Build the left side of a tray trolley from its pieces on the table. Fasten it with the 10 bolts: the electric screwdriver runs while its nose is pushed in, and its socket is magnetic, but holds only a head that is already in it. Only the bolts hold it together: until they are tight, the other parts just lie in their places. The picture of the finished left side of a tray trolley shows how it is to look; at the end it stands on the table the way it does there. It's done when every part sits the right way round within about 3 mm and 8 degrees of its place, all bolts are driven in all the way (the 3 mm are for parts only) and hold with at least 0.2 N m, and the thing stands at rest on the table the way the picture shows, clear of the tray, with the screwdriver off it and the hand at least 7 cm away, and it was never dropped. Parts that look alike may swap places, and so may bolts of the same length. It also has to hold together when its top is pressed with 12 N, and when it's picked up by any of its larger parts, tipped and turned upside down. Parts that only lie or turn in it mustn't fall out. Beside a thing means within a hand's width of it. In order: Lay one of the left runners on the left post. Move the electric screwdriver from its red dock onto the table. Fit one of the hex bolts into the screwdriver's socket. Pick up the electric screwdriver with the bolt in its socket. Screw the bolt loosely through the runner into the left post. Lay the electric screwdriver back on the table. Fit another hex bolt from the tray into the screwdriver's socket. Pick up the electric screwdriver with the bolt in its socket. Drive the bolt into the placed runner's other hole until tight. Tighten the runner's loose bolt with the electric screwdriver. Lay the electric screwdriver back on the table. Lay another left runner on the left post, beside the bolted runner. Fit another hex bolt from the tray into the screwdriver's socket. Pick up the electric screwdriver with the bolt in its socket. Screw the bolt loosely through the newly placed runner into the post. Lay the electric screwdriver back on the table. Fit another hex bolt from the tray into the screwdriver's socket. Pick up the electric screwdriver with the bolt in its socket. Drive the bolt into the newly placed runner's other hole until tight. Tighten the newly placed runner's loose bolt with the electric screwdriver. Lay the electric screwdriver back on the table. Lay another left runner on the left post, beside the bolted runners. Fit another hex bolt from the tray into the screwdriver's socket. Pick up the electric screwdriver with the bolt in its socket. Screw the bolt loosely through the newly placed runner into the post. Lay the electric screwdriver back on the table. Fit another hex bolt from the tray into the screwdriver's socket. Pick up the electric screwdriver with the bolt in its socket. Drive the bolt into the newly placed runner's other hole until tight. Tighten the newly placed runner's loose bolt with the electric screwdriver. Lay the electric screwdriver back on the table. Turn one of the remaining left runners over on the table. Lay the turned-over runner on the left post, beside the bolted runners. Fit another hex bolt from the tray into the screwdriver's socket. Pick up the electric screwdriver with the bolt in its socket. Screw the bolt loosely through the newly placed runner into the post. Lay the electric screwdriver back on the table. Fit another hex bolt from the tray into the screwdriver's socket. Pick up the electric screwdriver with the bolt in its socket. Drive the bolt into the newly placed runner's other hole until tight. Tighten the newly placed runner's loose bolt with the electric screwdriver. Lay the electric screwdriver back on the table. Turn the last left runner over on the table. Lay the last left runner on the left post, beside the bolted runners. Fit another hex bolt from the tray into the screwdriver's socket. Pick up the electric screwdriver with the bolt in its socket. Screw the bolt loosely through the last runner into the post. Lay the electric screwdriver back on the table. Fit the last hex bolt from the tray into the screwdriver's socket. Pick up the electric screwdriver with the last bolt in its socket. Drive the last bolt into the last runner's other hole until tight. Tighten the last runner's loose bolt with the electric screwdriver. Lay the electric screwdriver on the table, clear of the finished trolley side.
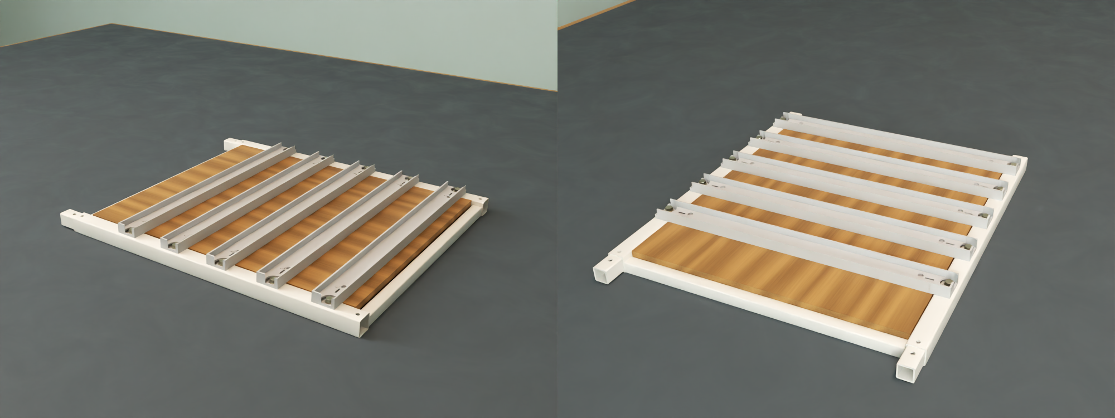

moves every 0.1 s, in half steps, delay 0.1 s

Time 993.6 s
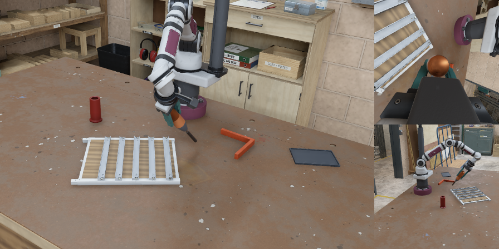C527 R501641529518577561537437568037

R568524468484484447500
R568522465481486447500
R568520465480486448500
R567520466477488448500
R570518466474488449500
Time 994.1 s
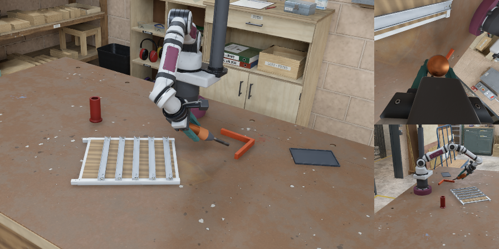C527 R520647521546570554496441580037

R568516465473490450500
R569516464470492453500
R572516463469494454500
R571522465467494456500
R567530464467496459500
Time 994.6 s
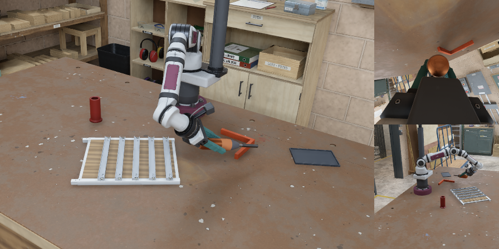C527 R539652511569558543468471590036

R554538468472500466500
R537548477478500474500
R524550486484500482500
R511544494491502489500
R503532497
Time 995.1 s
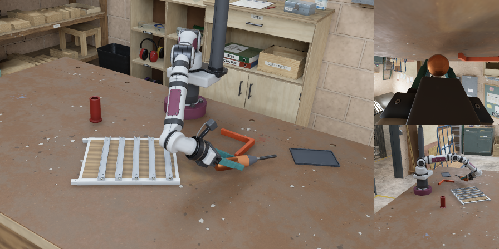C527 R550664506582547534462499592036

R499520499
R500512500
hold
R500500500
R500500500499500499500
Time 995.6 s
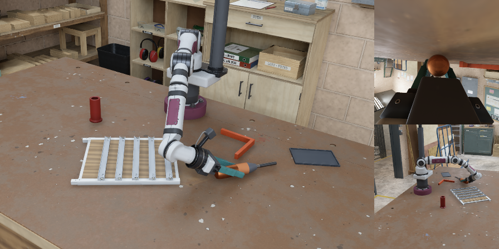C527 R550668505582546533463500593037

R500500500499500499518
hold
hold
hold
hold
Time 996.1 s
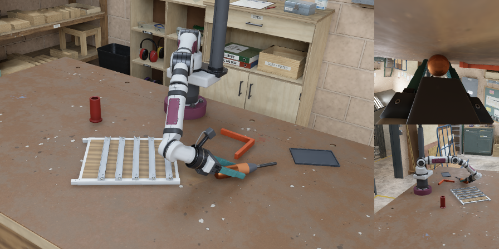C527 R550668505582546533463501593055

hold
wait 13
R500488500
R500470500
R500446500
R500424500
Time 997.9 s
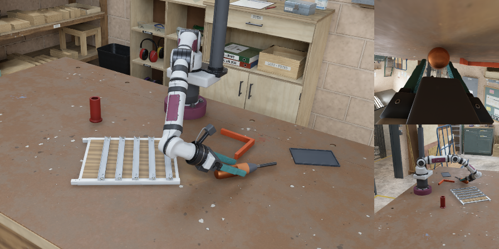C527 R550662505583546532463501593055

R500414500
R500414500
R501428501
R501446501
R500470500
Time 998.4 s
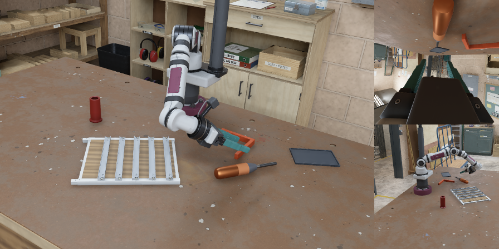C527 R550642505582546532463501593055

R500488500
hold
hold
hold
hold
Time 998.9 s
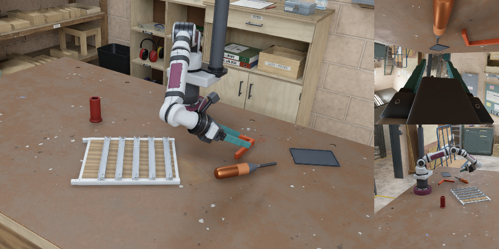C527 R550641505583546533463501593055

hold
hold
hold
hold
hold
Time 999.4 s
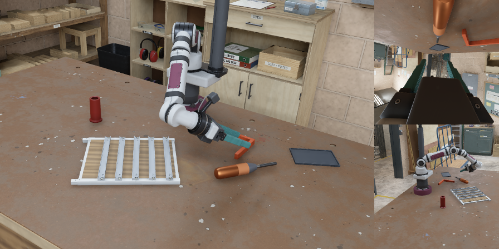C527 R550641505583546533463501593055

done
